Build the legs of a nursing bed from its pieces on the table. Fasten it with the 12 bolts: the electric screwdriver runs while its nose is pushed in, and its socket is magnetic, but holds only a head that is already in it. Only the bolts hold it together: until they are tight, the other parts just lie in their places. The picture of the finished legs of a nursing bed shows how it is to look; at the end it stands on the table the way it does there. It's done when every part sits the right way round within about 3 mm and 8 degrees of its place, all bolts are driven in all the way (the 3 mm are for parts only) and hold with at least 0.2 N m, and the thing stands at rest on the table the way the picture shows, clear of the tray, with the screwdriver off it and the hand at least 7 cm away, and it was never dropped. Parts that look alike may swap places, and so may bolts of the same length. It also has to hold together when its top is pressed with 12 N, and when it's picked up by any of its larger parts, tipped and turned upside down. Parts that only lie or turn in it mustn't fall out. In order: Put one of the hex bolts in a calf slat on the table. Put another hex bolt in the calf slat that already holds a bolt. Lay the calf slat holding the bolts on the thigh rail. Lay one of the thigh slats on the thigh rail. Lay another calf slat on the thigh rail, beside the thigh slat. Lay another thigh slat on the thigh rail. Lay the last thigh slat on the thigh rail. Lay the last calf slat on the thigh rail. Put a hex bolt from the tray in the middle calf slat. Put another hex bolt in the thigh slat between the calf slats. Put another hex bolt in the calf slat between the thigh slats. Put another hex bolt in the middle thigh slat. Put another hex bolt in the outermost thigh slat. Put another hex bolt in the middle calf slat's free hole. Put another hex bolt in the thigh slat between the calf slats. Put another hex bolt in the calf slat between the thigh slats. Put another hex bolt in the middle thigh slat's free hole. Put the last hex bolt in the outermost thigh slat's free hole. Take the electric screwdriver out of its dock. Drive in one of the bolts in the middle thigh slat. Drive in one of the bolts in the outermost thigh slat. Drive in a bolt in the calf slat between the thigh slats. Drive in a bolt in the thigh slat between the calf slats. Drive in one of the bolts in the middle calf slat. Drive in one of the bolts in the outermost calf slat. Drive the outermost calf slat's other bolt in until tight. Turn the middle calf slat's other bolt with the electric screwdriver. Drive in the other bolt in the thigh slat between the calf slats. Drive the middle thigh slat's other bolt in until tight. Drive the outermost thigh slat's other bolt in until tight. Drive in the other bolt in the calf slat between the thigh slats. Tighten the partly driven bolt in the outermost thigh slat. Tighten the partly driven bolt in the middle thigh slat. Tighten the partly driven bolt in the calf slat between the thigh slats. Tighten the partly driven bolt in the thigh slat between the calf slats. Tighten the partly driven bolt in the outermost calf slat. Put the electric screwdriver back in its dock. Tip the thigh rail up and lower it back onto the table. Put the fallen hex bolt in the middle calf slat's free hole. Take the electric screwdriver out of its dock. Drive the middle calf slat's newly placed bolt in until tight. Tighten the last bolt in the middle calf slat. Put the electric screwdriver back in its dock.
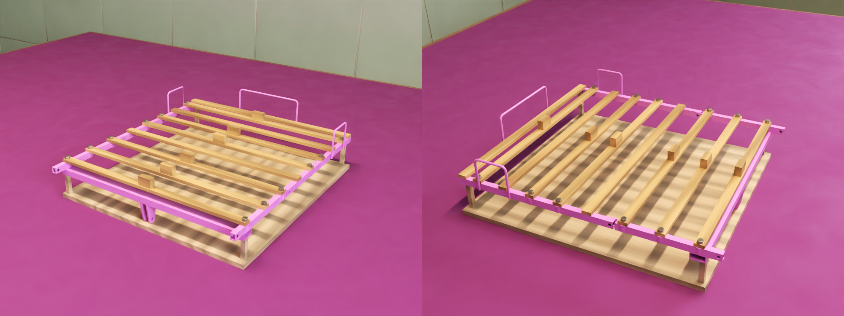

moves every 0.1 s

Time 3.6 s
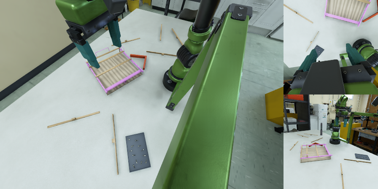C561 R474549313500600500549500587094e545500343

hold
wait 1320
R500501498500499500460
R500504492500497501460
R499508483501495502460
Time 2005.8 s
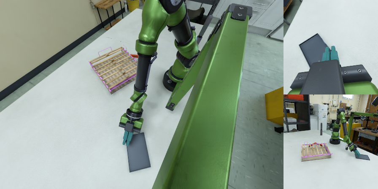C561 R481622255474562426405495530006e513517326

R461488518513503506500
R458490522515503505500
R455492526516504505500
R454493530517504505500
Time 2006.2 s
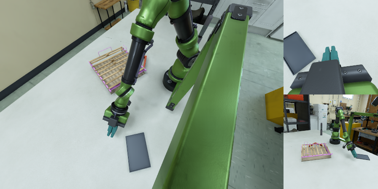C561 R463618264465574443407480532006e516513331

R454493533518503504500
R454492536518504503500
R457492538517504502500
R462494540517503501500
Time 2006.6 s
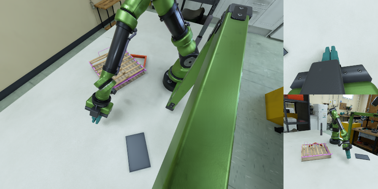C561 R446615278459583462410470530006e507518347

R464495542518503499500
R467495543518503498500
R471496544517503498500
R474496547516503497500
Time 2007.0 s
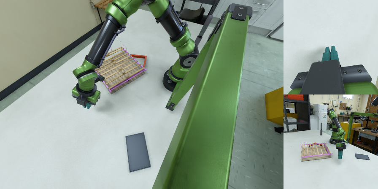C561 R430612298461591489410464525006e503521350

R476495550516504495500
R479495552516504493500
R482495552516504492500
R486496552516504491500
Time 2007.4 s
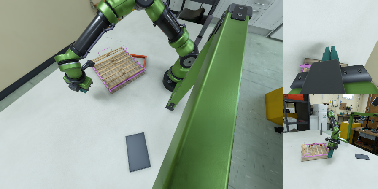C561 R423610318469595510408468523006e500524351

R489496552515505490500
R492497553514506488500
R496498553512507486500
R501501551510507484500
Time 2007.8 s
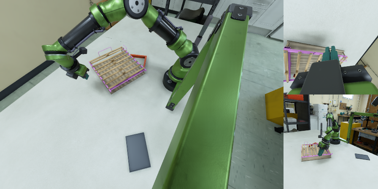C561 R419609343491594532405482527006e495531350

R506504547508508483500
R509508537505507485500
R507512525503506489500
R504513514501504494500
